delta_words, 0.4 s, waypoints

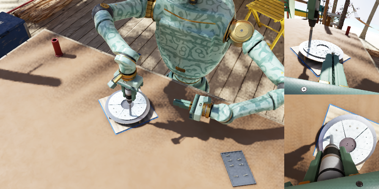R -55 800 703, 0 100 -1, -87 1 50, 33. L 152 855 714, -93 7 37, 37 0 93, 2. Base. Camera 976, 0 75 66, 100 0 0

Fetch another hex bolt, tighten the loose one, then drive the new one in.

R down 5 near 1 tipaway 0 close 10 L right 0 open 1
